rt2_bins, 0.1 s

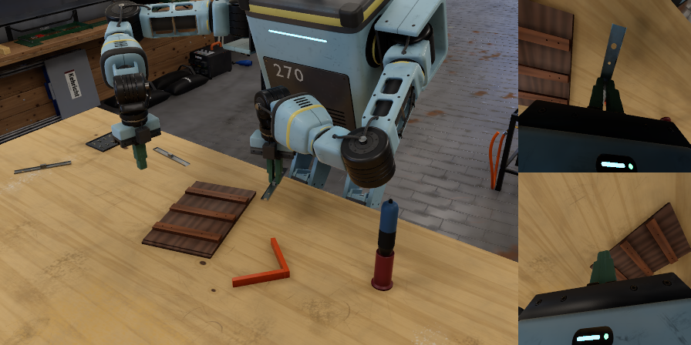R 452 -270 154, 0 0 -100, -98 20 0, 0. L 262 19 121, 0 0 -100, -33 94 0, 7. Base. Camera 1218 771 836, -66 -56 -50, -63 78 -3

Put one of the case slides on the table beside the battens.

0 128 128 128 128 128 128 253 126 119 115 128 128 127 255 128 128 128
